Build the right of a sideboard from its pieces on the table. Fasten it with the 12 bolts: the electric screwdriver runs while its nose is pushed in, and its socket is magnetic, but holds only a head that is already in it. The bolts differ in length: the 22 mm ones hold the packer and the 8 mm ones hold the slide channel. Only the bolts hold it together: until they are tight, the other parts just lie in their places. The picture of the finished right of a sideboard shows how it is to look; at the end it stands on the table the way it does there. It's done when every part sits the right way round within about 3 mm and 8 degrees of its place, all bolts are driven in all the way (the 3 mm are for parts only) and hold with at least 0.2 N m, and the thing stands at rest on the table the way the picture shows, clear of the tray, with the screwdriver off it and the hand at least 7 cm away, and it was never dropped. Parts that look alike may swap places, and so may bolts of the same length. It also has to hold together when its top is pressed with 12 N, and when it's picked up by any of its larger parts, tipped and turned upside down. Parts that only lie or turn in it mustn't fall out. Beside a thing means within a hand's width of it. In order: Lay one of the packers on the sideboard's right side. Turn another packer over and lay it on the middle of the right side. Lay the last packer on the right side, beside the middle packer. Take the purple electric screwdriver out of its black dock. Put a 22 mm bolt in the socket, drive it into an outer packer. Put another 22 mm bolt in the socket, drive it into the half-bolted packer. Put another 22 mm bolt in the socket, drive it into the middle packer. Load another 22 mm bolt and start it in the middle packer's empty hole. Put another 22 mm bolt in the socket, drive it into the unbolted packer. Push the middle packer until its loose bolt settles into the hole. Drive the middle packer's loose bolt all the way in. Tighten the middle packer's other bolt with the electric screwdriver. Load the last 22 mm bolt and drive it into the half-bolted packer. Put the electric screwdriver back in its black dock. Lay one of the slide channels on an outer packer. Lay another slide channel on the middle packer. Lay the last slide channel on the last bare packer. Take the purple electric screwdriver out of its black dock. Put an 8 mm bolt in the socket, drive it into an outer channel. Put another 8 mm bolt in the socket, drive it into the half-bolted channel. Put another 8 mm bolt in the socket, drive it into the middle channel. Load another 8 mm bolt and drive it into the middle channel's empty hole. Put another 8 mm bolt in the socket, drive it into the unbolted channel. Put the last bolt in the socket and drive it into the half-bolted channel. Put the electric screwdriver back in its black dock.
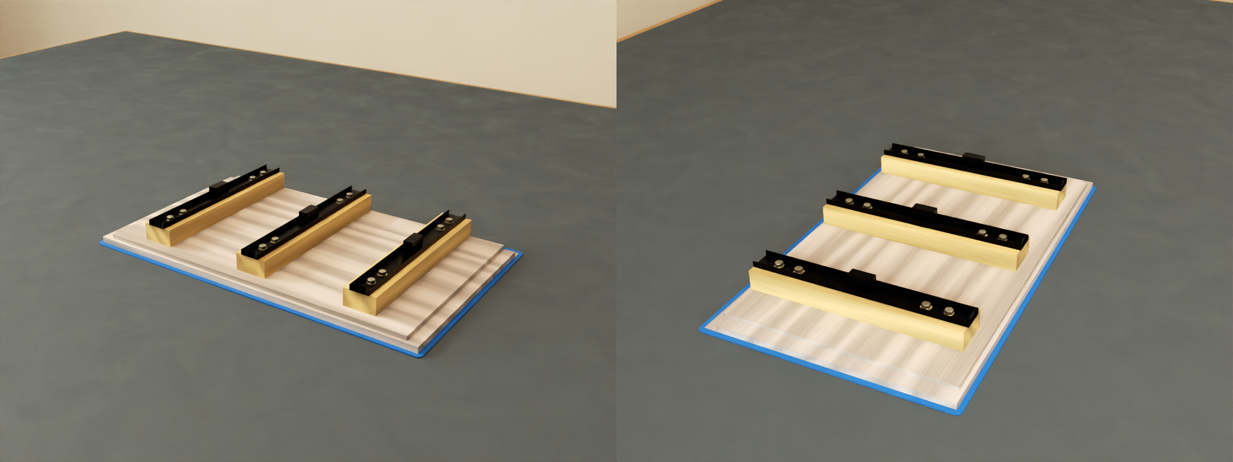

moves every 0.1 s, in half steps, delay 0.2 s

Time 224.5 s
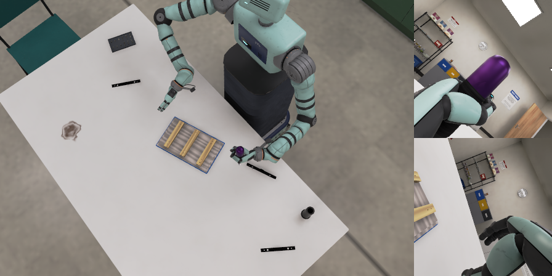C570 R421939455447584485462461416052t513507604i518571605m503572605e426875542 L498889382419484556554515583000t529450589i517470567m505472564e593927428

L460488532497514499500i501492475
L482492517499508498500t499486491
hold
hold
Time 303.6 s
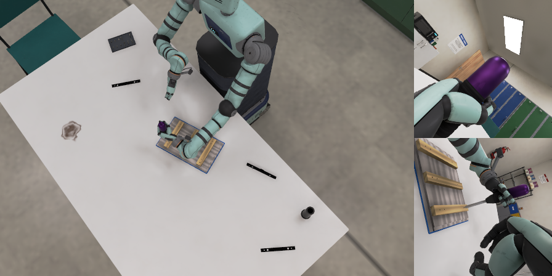C570 R426937469462592499484492402002t515528591i515551591m505536562e415932550 L420927429479480596595518525000t530450588i516471566m504474563e502931448

L502504503
L503506505
L502504503500500500500
L501504502
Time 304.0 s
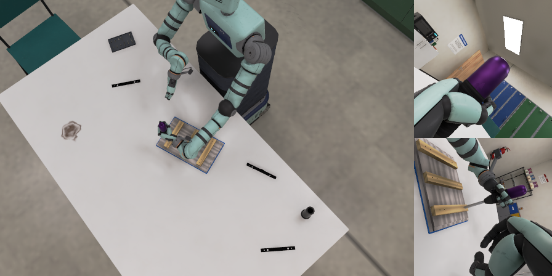C570 R426937470462592499484492402002t515528591i515551591m505536562e415932550 L420928429479480596595519525000t530450588i516471566m505473563e502931448

hold
hold
L502502503
L502504503
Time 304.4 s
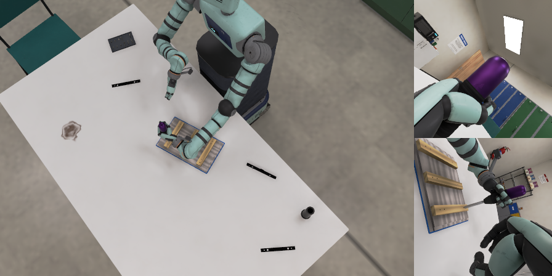C570 R426937470462592499484492402002t515528591i515551591m505536562e415932550 L420928429479480596595519525000t530450588i516471566m505473563e502930448

hold
hold
L504504502
hold
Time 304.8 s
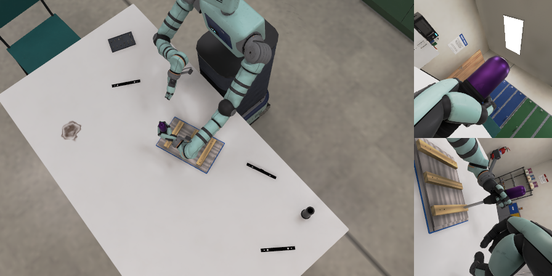C570 R426937470462592499484492402002t515528591i515551591m505536562e415932550 L420929429479481596595519525000t530450588i516471566m505474563e502930448

Lt498488493
Lm501490481
L501504502
hold
